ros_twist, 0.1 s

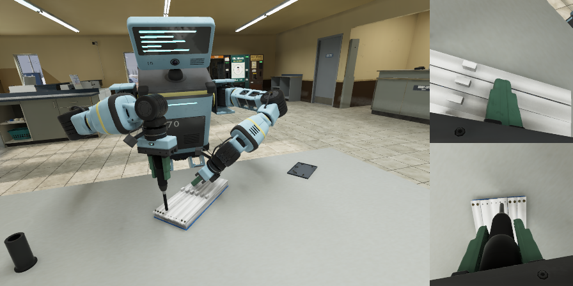R 564 -109 179, 2 0 -100, -59 -81 -1, 34. L 407 12 44, -45 -56 -70, -77 64 -1, 0. Base. Camera 1173 -84 474, -92 23 -32, 25 97 -4

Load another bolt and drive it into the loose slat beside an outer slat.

right_twist: {linear: {x: 0.087, y: 0.093, z: 0.065}, angular: {x: 0.00, y: 0.00, z: 0.00}}
right_gripper: {position: 0.000}
left_twist: {linear: {x: -0.007, y: 0.090, z: 0.126}, angular: {x: 0.08, y: -0.07, z: 0.17}}
left_gripper: {position: 0.000}
cmd_vel: {linear: {x: 0.000, y: 0.000}, angular: {z: 0.00}}
